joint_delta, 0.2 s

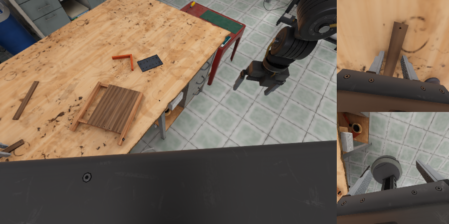R joints 110 53 -119 126 -73 2 -5, 418 -348 251, 0 0 -100, -26 -97 0, 110. L joints 63 72 -124 50 -33 26 -149, 298 771 13, 0 0 -100, -81 -58 0, 42. Torso joints 807. Base. Camera 112 -3 721, 44 -3 -90, -6 -100 0

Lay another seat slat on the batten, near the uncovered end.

L504501499502496499498473 B500500500
